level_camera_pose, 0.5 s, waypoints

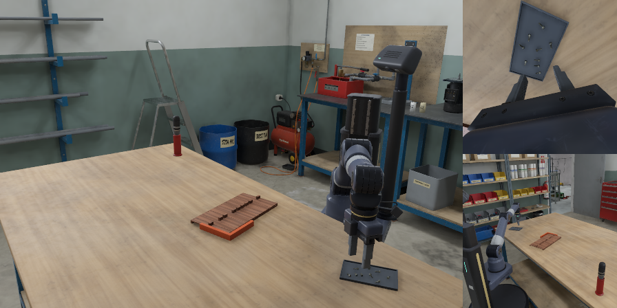R 345 595 974, 0 100 0, 27 0 -96, 56. Base. Camera 660, 0 30 95, 100 0 0
R586649494500600500527500404056 B500500500

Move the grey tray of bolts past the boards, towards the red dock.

R588649494500600500460500409110
